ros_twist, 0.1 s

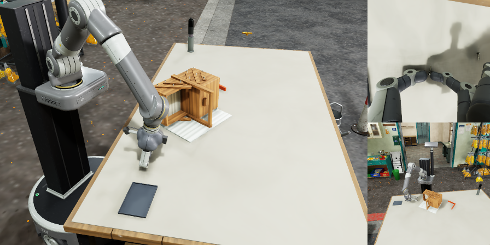R 550 -109 6, -22 6 -97, -30 95 12, 6, tips 0 -15 158, 30 125 157, 0 13 160, -30 125 157. Base. Camera 1168 -934 855, -40 73 -55, 88 48 0

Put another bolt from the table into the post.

twist: {linear: {x: 0.000, y: 0.000, z: 0.000}, angular: {x: 0.00, y: 0.00, z: 0.00}}
gripper: {position: 0.000}
thumb: {thumb_x: 0.000, thumb_y: 0.017, thumb_z: -0.006}
index: {index_x: 0.000, index_y: 0.000, index_z: 0.000}
middle: {middle_x: 0.000, middle_y: -0.011, middle_z: 0.000}
ring: {ring_x: 0.000, ring_y: 0.000, ring_z: 0.000}
cmd_vel: {linear: {x: 0.000, y: 0.000}, angular: {z: 0.00}}
